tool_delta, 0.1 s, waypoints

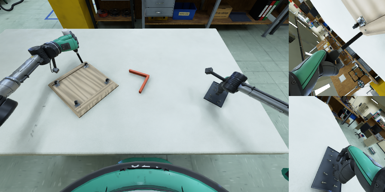R 403 537 380, 6 100 5, 70 -7 71, 2, tips 18 34 106, 19 60 108, 7 43 74, -10 40 66, -21 39 60. L -405 399 647, -26 10 96, -96 -15 -25, 0, tips 35 -64 102, 20 -37 68, 6 -36 68, -9 -32 63, -22 -31 61. Base. Head 0 52. Camera 563, 0 84 54, 100 0 0

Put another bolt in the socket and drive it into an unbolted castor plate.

R500501499500503463499t500500500i500500500m500500500r500500500l500500500 L500501500500501500500t500498500i501492488m499492492r498491492l500492487 B500499500 E500500
